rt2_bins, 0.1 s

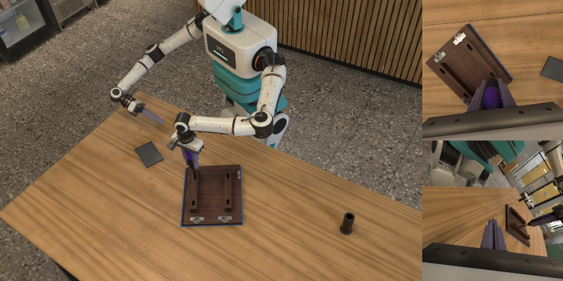R 448 -130 113, -45 77 -45, 45 63 63, 2. L 497 216 145, -1 0 -100, 37 -93 0, 31. Base. Camera 974 1223 1479, -34 -59 -74, -80 59 -10

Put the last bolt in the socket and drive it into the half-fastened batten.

0 123 126 131 126 151 120 253 128 128 128 128 128 128 208 128 128 128
